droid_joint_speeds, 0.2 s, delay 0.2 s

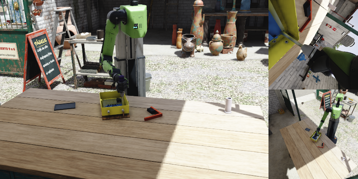R joints 2 17 91 -10 -74, 607 -321 955, 76 -64 -9, 63 77 -9, 0, tips 37 65 102, 19 34 72, 6 33 71, -9 30 67. Torso joints 793. Base. Camera 2179 -751 1590, -88 30 -37, 33 94 -3

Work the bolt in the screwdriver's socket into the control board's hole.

[0.00, 0.00, 0.00, 0.00, 0.00, 1.00, 0.000, 0.000, 0.000, 0.000, 0.000, 0.000, 0.000, 0.000, 0.000, 0.000, 0.000, 0.000, 0.000, 0.000, 0.000, 0.00]
